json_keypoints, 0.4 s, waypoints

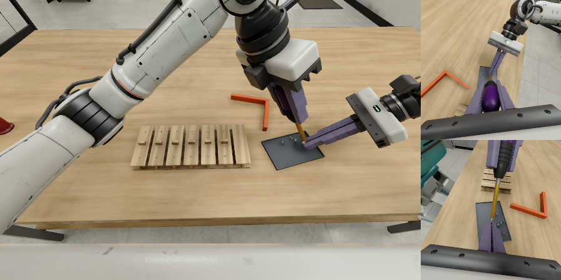R 403 -269 34, 0 66 -75, 100 -1 0, 2. L 403 -179 153, 0 -56 -83, -85 -43 30, 31. Base. Camera 142 0 419, 58 0 -82, 0 -100 0
{"right": {"points": [403.3, -347.6, 124.0, 392.6, -268.6, 33.7, 414.4, -268.8, 33.6]}, "left": {"points": [403.9, -111.8, 252.4, 381.7, -190.0, 160.5, 425.2, -167.7, 145.3]}, "base": [0.0, 0.0, 0.000]}

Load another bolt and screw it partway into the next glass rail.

{"right": {"points": [403.9, -345.9, 127.0, 394.0, -265.3, 38.1, 414.0, -265.4, 38.1]}, "left": {"points": [403.5, -113.0, 249.1, 395.2, -183.6, 151.9, 412.2, -174.8, 146.1]}, "base": [-0.7, 0.0, -0.001]}
